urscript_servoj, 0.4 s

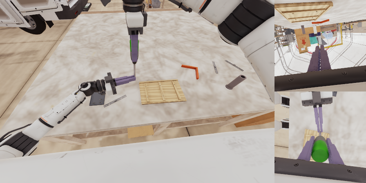R joints 101 10 -81 67 -84 103 -33, 521 -32 299, 0 1 -100, 100 3 0, 38. L joints 31 32 -48 87 -52 37 -88, 518 -24 152, 27 -96 -8, 96 27 0, 3. Torso joints 360. Base. Camera 142 -8 557, 56 -6 -82, -11 -99 0
servoj([1.7546, 0.1683, -1.4124, 1.1635, -1.4647, 1.8058, -0.5788]) # right
rq_move(180) # right
servoj([0.5378, 0.5579, -0.8384, 1.5141, -0.8995, 0.6521, -1.5298]) # left
rq_move(249) # left
set_torso([0.360])
set_base([0.000, 0.000, 0.0000])

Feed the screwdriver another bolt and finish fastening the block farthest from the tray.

servoj([1.7558, 0.1685, -1.4117, 1.1635, -1.4634, 1.8062, -0.5786]) # right
rq_move(199) # right
servoj([0.5408, 0.5604, -0.8413, 1.5162, -0.9006, 0.6511, -1.5244]) # left
rq_move(244) # left
set_base([0.000, 0.000, 0.0001])
